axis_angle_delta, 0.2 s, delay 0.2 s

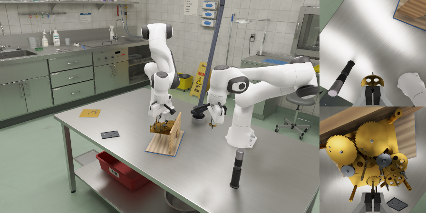R 408 -27 167, -1 -6 -100, 99 16 -2, 3. L 452 379 294, -2 -5 -100, -70 -71 5, 2. Camera 1508 967 858, -68 -62 -39, -68 73 3

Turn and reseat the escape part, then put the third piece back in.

right position: -0.1 0.1 -1.8; rotation: -0.88 -0.47 0.04 1.7; gripper: 0.0
left position: 0.0 0.0 0.0; rotation: -0.46 0.76 -0.46 0.2; gripper: 0.0
